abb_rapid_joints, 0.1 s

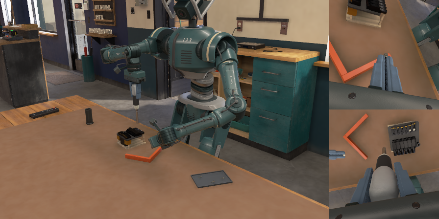R joints 82 18 -78 105 85 -101 85, 388 -13 281, 0 0 -100, 2 -100 0, 35. L joints 34 43 -53 78 115 -80 93, 385 145 93, -35 -79 -50, -94 29 20, 2. Torso joints 456. Base. Camera 1211 1233 722, -59 -74 -33, -77 63 -3
T_ROB_R: MoveAbsJ [82.2,18.1,-78.3,105.4,85.2,-100.9,84.8], vmax, fine, tool0;
T_ROB_R: g_MoveTo 34.6;
T_ROB_L: MoveAbsJ [33.8,42.5,-53.3,78.3,115.1,-80.3,93.1], vmax, fine, tool0;
T_ROB_L: g_MoveTo 1.6;
Set_torso [456.4];
Set_base [0.0,0.0,0.0];

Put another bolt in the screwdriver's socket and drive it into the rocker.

T_ROB_R: MoveAbsJ [85.0,15.4,-80.4,103.9,87.1,-99.0,86.6], vmax, fine, tool0;
T_ROB_R: g_MoveTo 0.3;
T_ROB_L: MoveAbsJ [32.8,36.7,-51.8,73.1,119.0,-81.9,85.9], vmax, fine, tool0;
T_ROB_L: g_MoveTo 0.0;
Set_torso [459.1];
Set_base [0.1,0.0,0.0];
